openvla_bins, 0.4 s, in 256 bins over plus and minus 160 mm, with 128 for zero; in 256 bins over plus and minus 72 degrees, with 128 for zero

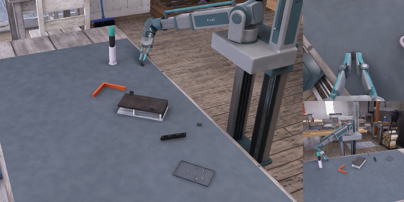R -52 -255 2385, -25 93 -27, -95 -18 24, 12. Base. Camera 1097, 2 -84 -54

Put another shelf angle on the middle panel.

126 136 127 128 128 128 31 128 128 128
